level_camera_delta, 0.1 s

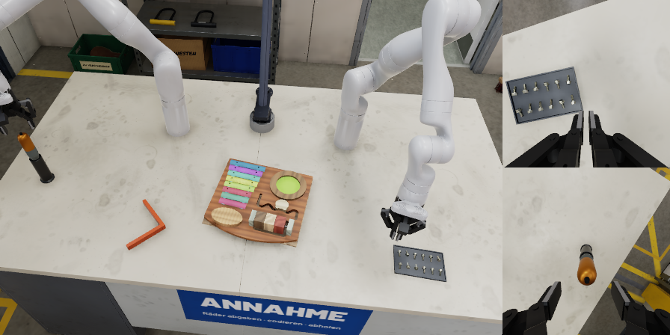R -727 855 917, 0 100 0, -94 0 -34, 70. L 433 1022 636, -4 99 -17, -92 3 39, 7. Camera 1103, 0 75 66, 100 0 0

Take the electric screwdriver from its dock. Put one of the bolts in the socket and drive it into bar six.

R500500500 L544502472499487501501
